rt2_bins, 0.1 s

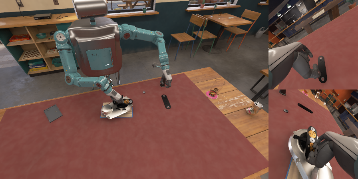R 458 56 69, -9 -3 -100, 64 76 -8, 7, tips 18 31 106, 19 62 108, 6 45 63. L 470 453 146, 13 -17 -98, -97 -22 -9, 18, tips 17 -24 106, 17 -70 108, 6 -44 74. Base. Camera 1102 0 850, -67 21 -71, 29 96 1

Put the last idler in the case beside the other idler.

0 128 128 128 128 128 131 255 128 128 128 128 128 128 128 128 128 128 128 128 128 128 128 207 128 128 128 128 128 128 128 128 128 128 128 128
